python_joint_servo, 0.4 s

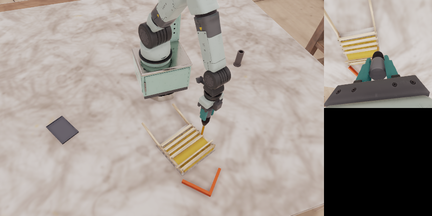R joints -19 28 -1 123 0 29 -4, 372 88 193, -1 -1 -100, -37 93 -1, 36. Camera 901 -280 1010, -59 19 -78, 30 95 0
arm.servo_j([-0.332, 0.495, -0.021, 2.154, 0.000, 0.502, -0.068])
arm.gripper.move(0.036)

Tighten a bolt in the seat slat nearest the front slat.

arm.servo_j([-0.310, 0.489, -0.009, 2.155, 0.015, 0.507, -0.081])
arm.gripper.move(0.000)
